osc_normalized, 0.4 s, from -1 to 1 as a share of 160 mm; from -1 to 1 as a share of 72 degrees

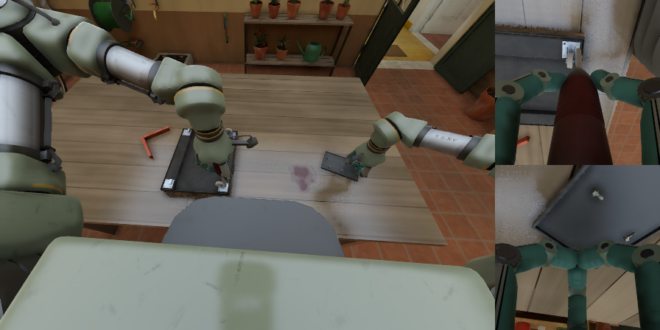R 472 -421 786, 6 -16 -99, 99 -14 8, 0, tips 0 -9 131, 7 4 131, -7 4 130. L 333 98 953, 0 -1 -100, -82 -57 1, 25, tips 0 22 145, 16 -11 145, -18 -9 145. Base. Camera 95 3 1362, 53 4 -85, 7 -100 0

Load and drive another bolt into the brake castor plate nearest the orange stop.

[0.000, 0.000, 0.000, 0.000, 0.000, 0.000, 1.00, 0.000, 0.000, 0.000, 0.000, 0.000, 0.000, 0.000, 0.000, 0.000, 0.000, 0.010, -0.039, -0.004, -0.004, 0.237, 0.86, 0.000, 0.000, 0.000, 0.000, 0.000, 0.000, 0.000, 0.000, 0.000, 0.000, 0.000, 0.000]
